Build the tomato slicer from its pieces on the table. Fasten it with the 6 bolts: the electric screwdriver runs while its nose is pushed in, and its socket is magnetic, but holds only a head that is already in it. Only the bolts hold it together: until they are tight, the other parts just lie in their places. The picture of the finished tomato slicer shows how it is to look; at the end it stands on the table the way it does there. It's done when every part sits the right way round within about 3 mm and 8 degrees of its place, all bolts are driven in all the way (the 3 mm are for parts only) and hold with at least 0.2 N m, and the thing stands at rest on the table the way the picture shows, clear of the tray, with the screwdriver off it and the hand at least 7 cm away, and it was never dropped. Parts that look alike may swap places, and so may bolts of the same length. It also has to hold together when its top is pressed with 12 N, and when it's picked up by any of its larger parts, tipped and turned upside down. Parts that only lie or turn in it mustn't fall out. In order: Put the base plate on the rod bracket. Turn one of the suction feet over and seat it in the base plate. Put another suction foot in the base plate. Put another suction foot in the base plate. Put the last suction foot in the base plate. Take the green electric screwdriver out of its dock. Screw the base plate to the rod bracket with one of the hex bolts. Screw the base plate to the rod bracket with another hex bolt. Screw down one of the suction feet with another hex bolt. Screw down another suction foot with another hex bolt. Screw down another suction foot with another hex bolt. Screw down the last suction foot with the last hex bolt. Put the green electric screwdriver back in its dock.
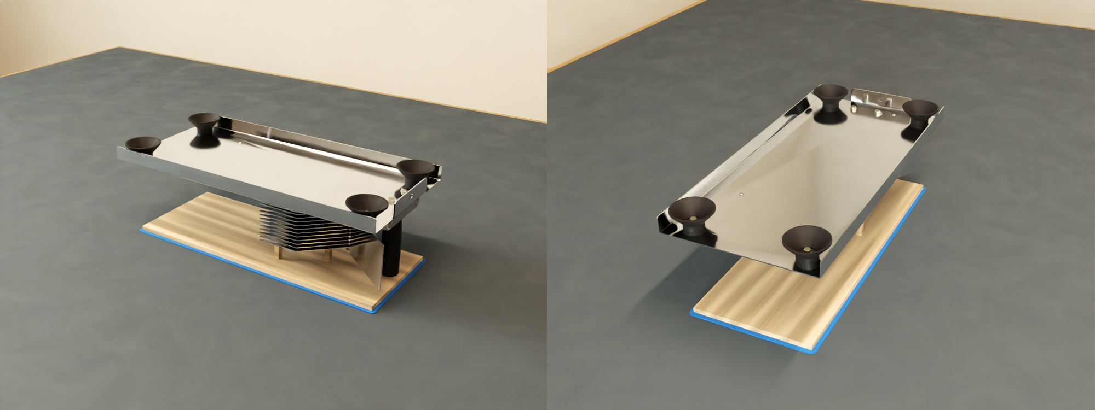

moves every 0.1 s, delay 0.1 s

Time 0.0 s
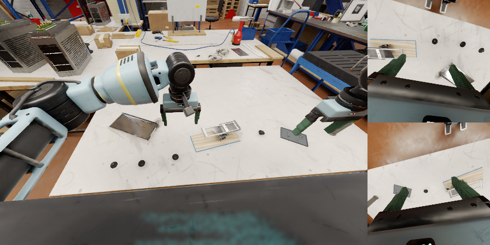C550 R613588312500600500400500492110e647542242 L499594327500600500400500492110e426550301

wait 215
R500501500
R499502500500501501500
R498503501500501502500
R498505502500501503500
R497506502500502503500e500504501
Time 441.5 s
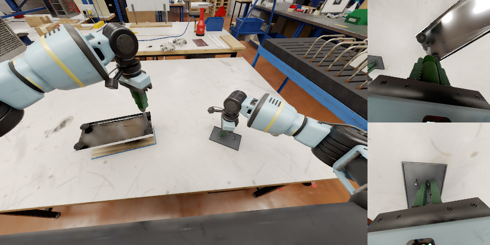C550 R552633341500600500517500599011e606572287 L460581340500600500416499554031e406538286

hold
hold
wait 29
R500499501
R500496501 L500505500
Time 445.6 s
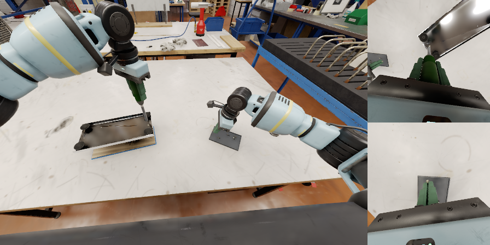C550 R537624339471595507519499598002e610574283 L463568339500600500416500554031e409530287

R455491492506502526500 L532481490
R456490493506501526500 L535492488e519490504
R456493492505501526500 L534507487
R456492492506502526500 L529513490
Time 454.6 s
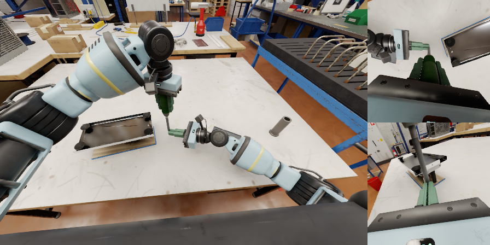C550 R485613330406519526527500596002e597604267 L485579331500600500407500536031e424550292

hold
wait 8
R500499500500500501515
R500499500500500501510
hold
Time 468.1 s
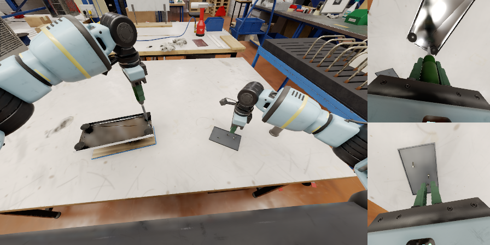C550 R562622339499600500537500593012e614566283 L458577347500600500444500583031e410537288

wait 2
L500500499
L501500499
L501501500
hold
L499501500
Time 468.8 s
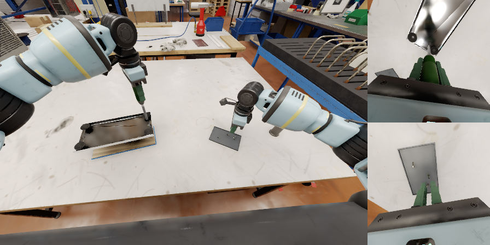C550 R562622339499600500537500593012e614566283 L459577346500600500444500583031e410537288

L499501500
L500501500
L500499500
hold
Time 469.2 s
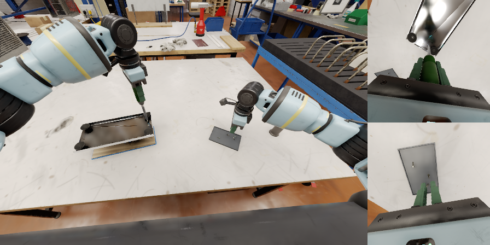C550 R562622339499600500537500593012e615567283 L458578347500600500444500583031e410538288

hold
hold
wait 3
L501499499
L502499499
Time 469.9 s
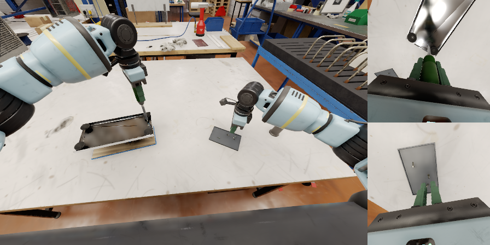C550 R562622339499600500537500593012e614566283 L458578346500600500444500583031e410538288

L501499500
L500499502
hold
L499500501
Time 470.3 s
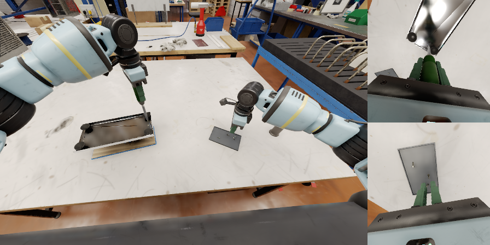C550 R562622339499600500537500593012e614566283 L459578347500600500444500583031e411538288

L498500499
L498500498
L499500498
L500500498
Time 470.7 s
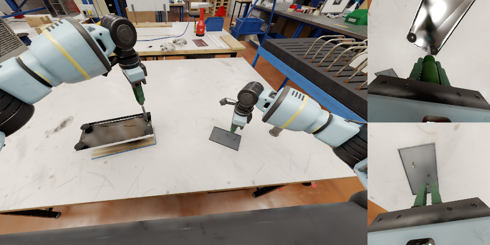C550 R562622339499600500537500593012e614567283 L458578346500600500444500583031e410538288

L501500499
L502500500
L502500501
hold
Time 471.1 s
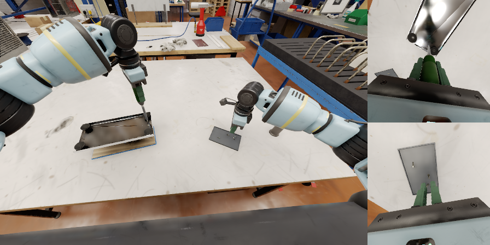C550 R562622339499600500537500593012e614567283 L458578346500600500444500583031e410538288

L500501501
L499500501
L499499500
L499499499
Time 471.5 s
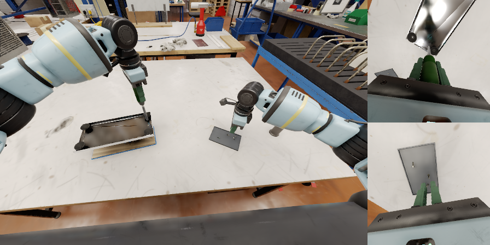C550 R562622339499600500537500593012e614567283 L458578347500600499444500583031e410538288

hold
hold
L501500499
hold
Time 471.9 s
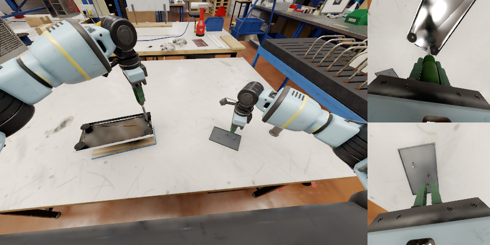C550 R562622339499600500537500593012e614566283 L458578346500600500444500583031e410538288

L501499500
L500499501
hold
L499499501
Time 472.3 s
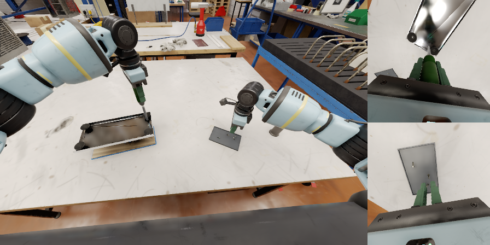C550 R562622339499600500537500593012e614566283 L458578347500600500444500583031e410538288

hold
L499499500
L500499499
hold
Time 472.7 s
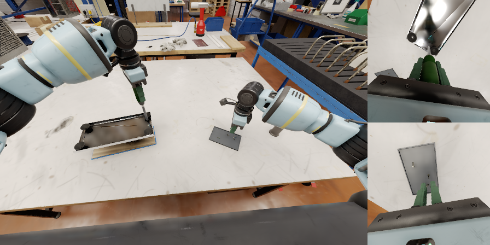C550 R562622339499600500537500593012e614566283 L458578347500600499444500583031e410538288

L501499500
hold
hold
hold
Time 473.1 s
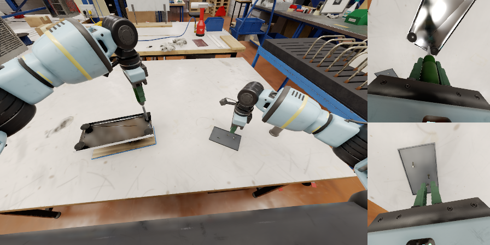C550 R562622339499600500537500593012e614566283 L459578347500600500444500583031e410538288

hold
L500500500
hold
L499501500
L499501500
L500502500
L500502499
